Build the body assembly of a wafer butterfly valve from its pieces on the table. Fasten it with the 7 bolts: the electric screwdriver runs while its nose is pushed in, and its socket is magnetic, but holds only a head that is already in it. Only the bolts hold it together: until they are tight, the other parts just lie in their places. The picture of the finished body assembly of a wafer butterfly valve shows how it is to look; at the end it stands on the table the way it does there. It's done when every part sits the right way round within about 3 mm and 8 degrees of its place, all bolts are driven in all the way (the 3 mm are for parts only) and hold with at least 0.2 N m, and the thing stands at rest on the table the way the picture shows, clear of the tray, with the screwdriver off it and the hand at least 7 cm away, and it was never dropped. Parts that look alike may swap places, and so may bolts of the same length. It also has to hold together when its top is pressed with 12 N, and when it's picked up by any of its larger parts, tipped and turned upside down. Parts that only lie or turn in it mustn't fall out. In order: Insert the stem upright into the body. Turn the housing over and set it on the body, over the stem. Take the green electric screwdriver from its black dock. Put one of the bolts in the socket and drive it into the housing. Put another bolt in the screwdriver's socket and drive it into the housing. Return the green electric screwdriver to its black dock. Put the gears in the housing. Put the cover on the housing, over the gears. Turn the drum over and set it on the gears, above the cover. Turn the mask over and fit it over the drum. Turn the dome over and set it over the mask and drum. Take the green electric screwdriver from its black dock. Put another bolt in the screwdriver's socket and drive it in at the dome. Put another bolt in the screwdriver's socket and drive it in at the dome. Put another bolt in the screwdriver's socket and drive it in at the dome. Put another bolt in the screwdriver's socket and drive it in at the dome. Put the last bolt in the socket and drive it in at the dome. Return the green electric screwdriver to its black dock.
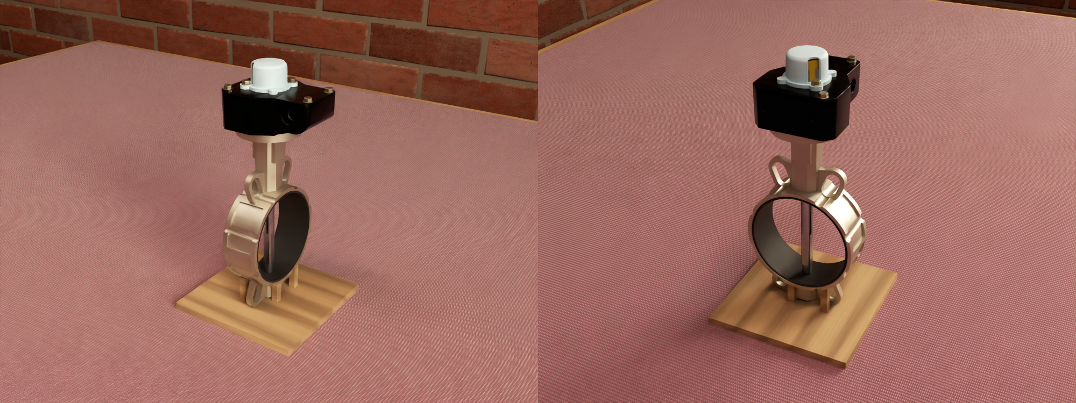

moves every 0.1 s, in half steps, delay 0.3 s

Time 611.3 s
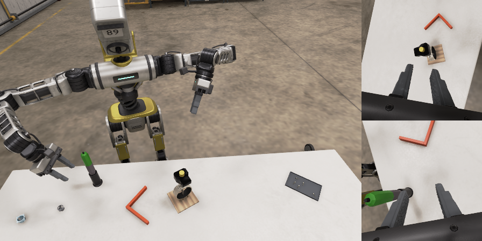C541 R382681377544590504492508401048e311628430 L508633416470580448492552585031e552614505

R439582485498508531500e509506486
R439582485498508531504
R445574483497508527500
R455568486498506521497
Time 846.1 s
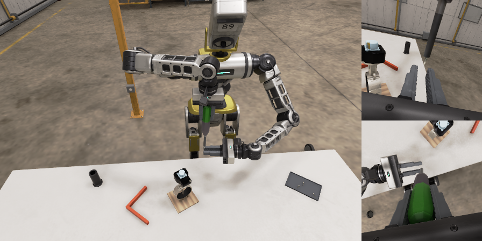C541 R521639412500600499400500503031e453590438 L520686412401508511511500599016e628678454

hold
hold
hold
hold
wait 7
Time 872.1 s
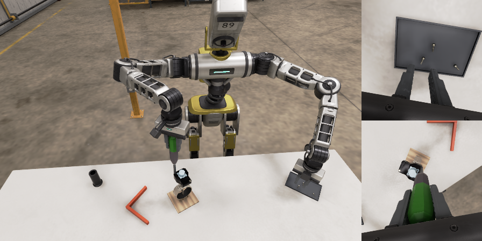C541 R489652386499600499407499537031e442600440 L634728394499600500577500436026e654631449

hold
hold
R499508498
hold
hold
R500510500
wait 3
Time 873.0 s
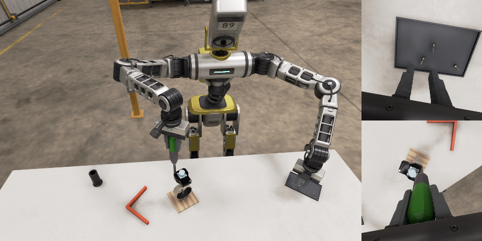C541 R488652386499600499407500537031e442600440 L634728394499600500577500436026e654631449

hold
hold
hold
hold
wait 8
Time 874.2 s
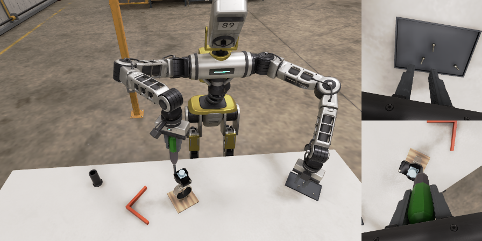C541 R489652386499600499407499537031e442600440 L634728394499600500577500436026e654631449

hold
hold
hold
hold
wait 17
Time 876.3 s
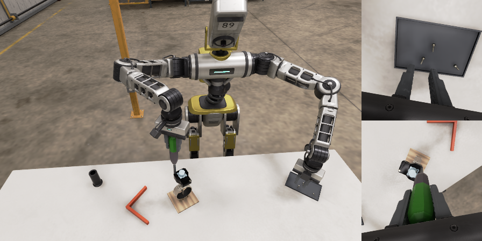C541 R489652386499600499407499537031e442600440 L634728394499600500577500436026e654631449

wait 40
L500504500500502500492
R500504500 L498514501500508500500
R500496500 L498522501500512500494
R500490500 L498524501500514500500
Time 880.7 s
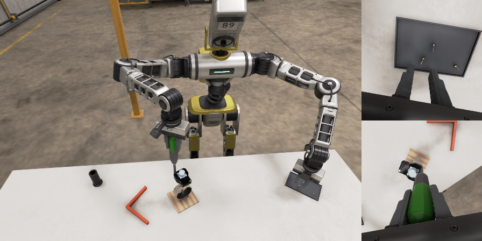C541 R489652386499600499407499537031e442600440 L634728394499600500577500436026e654631449

R500484500 L498524501500512500500
R500470500 L500520500499508498500
R500460500 L501516502499504498500
R500462500 L501512502500502500500
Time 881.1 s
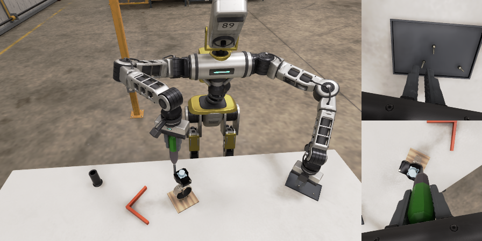C541 R488651386499600499407500537031e442600440 L634734394499600500570500429012e652634448

R500464500 L500508500500500500503
R500468500
R500474500
L501500502500500500495
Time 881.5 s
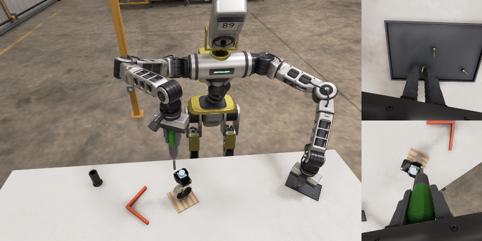C541 R488644386499600499407500537031e443598441 L634736394500600500569500427012e652635448

hold
L500500500
L500500500500500500491
hold
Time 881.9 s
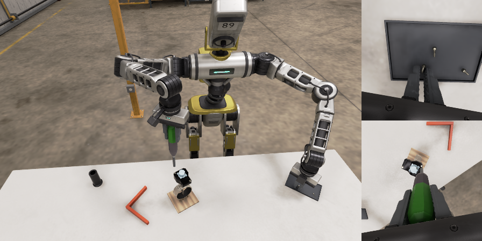C541 R488640386499600499407500537031e444596441 L634736394500600500569500428009e652636448

hold
hold
hold
hold
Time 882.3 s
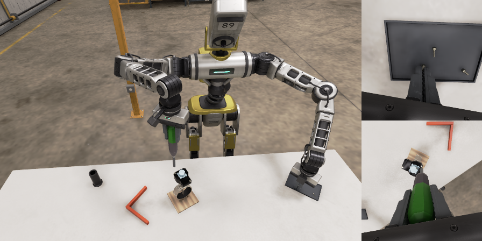C541 R488640386499600499407500537031e444596441 L634736394500600500569500428002e652636448

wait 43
R505496504 L500498500
R520494517500492500500 L500486500
R538492534500482500500 L497472500500504503500
R553488548500474500500e505484504 L491462502501510504500
R564488557500470500500 L482460503500518507500
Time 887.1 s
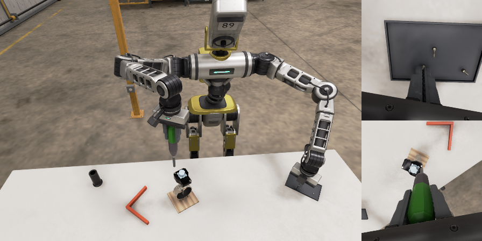C541 R489640386499600499407500537031e444596441 L634736394500600500569500428002e652636448

R569490563500468500500 L469464505500530510500
R570490565502466499500 L458472507499540516500
R568488562502468499500 L449474508497550520500
R563490555500470500500 L443478510497556522500
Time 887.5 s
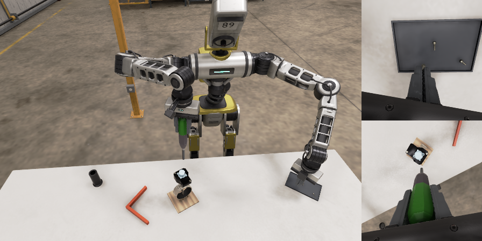C541 R500638395499600499402500520031e445593441 L632729395497600500563502422002e654631450

R551498545500476500500 L440480510492558523500
R537504533502482499500 L440480510491558524500
R521510519502490499500e510494497 L442478508488558524500
R512512509500496500500 L442478508485556524500
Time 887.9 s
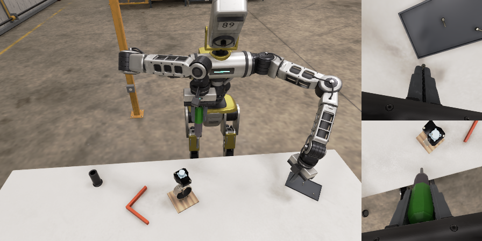C541 R514636409499600499400499495031e450590439 L621723396484599501531506405002e656631452

R504506505 L440476510483556525500
L440476510481556524500
L442476508478554524500
L441478511476554525500
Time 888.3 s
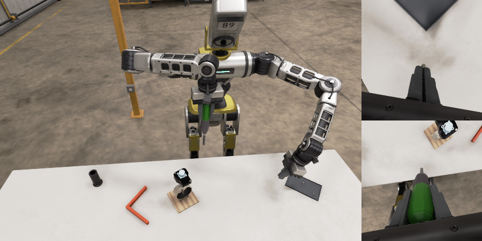C541 R520639414500600499401500486031e453589438 L606717399465594503482496402002e657633453

L440478510475552526500
L440478510472550526500
L442476508469550525500
L443476510467548527500
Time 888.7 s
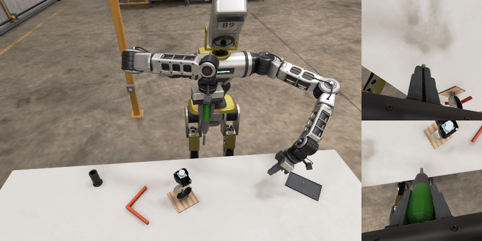C541 R520639414500600499401500486031e453589438 L593712401450587505446474420002e656636454

L441478511466546528500e495516496
L441478511463546527500
L442476508462544526500
L443474510460542527500
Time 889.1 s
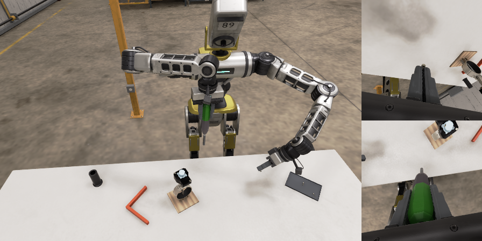C541 R520639414500600499401500486031e453589438 L581707403436577507430446453002e655640453

L443476510459540528500
L442476508456536528500
L443474507455534526500
L443474510453534527500
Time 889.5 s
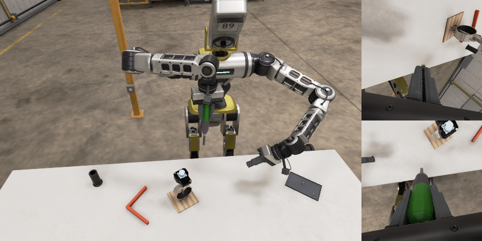C541 R520639414500600499401500486031e453590438 L569702405426566508433426490002e654644453

L443476510453532527500
L444476509451530529500
L444476509450528530500
L446476511449524528500
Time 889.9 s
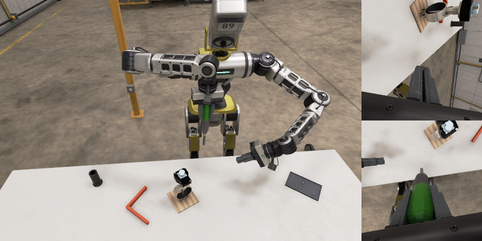C541 R520639414500600499401500486031e453590438 L557697407416553509452419533002e651651453

L446474511449522528500
L447474509447520529500
L450480507446518528500
L453484507446516528500
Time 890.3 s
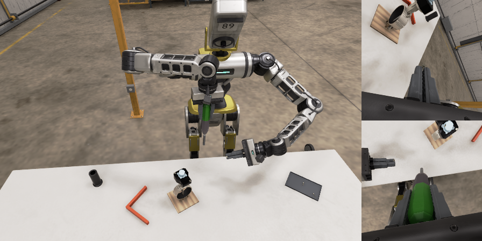C541 R520639414500600499401500486031e453590438 L543691409407536510483434574002e644661453

L460486507446512528500
L466490505450510527500
L469494505459508523500
L469496505469504515500
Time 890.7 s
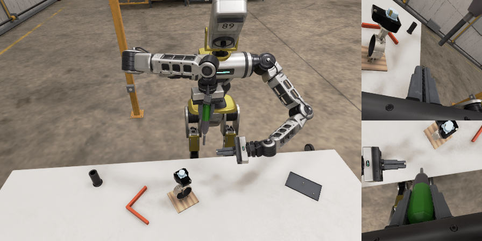C541 R520639414500600499401500486031e453590438 L533687410403522512503463593002e639669454

L468498504482500509500
L468500504491500504500
L475500503
L482500503
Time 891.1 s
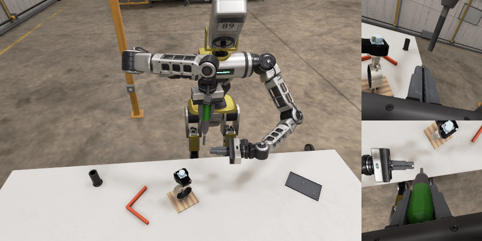C541 R520639414500600499401500486031e453590438 L526685411401510512511495599002e631676456

L491500502
hold
hold
hold
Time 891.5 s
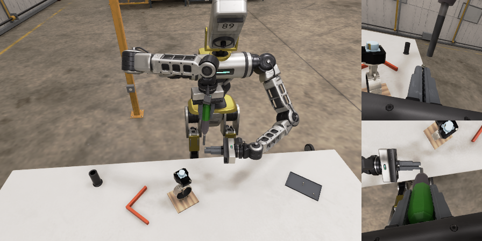C541 R520639414500600499401500486031e453590438 L520685412401508511511500599002e628678455

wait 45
R502500499
R502504496
R504508495
R504508495
R502508496 L500498500
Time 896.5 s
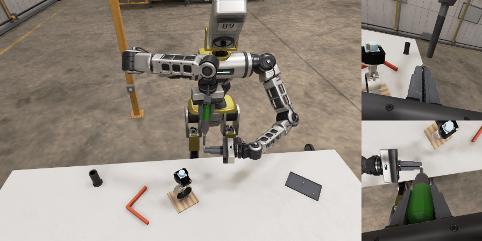C541 R520639413500600499401500486031e453590438 L520685412401508511511500599002e627678455

R500508497
R500508500
R501508502
R501506502
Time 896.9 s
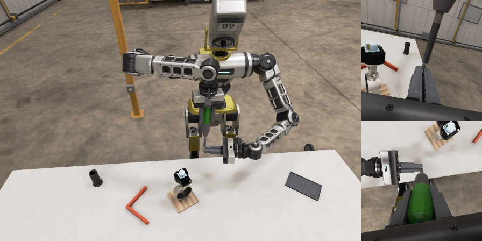C541 R521641412500600499401500486031e453591437 L520685412401508511511500599002e627678455

R500508500
R500510500
R500510500
R500508500
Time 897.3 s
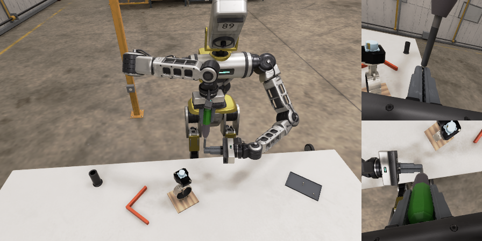C541 R521643413500600499401499486031e453591437 L520686412401509511511499599002e627678455

R500508500
hold
hold
R500502500
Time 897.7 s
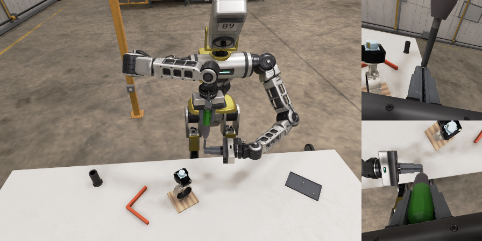C541 R521644412500600499401500486031e453592437 L520686412401509511511499599002e627678455

R500500500
R501498502 L498496501500500503500
R501496502
R500496500 L500498500
